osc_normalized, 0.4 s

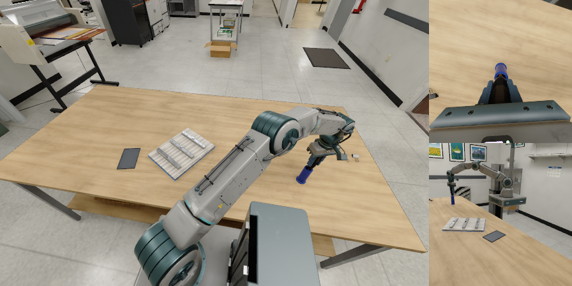R -424 -471 152, 0 2 -100, 94 34 1, 29. Base. Head -80 47. Camera -63 71 784, 12 -67 -73, -98 -17 0

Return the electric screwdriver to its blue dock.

[0.001, -0.002, -0.049, 0.000, 0.000, 0.000, 0.65, 0.000, 0.000, 0.000, 0.000, 0.000]
